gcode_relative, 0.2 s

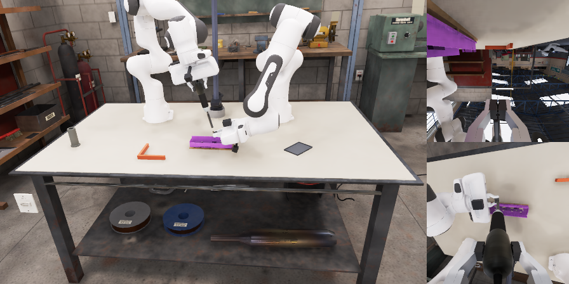R 510 -1 323, 1 24 -97, -7 -97 -24, 35. L 510 60 106, 0 -97 -23, 100 0 0, 2. Camera 1770 240 674, -89 -14 -43, -13 99 -5

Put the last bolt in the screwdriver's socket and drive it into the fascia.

T1 G91 G1 X0.5 Y0.0 Z-1.0 A0.0 B0.0 C0.0 S0.3
T2 G91 G1 X0.0 Y0.1 Z0.0 A0.0 B0.0 C0.0 S0.0
